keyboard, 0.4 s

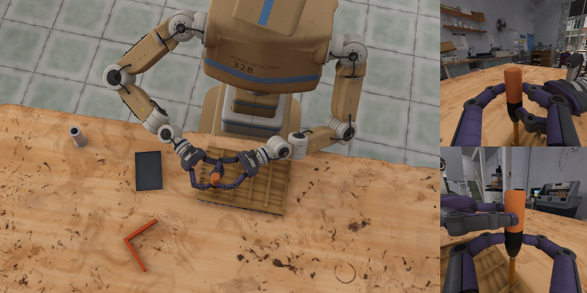R 21 1589 493, 67 2 -74, -75 1 -67, 24, tips 0 -21 130, 0 20 130. L 23 1552 497, -88 0 -47, -47 0 88, 23, tips 0 20 145, 0 -19 145. Base. Camera 1742, 2 93 37, 100 -2 0

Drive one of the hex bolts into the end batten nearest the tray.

R> a1 f2 x15 L> f2 x15
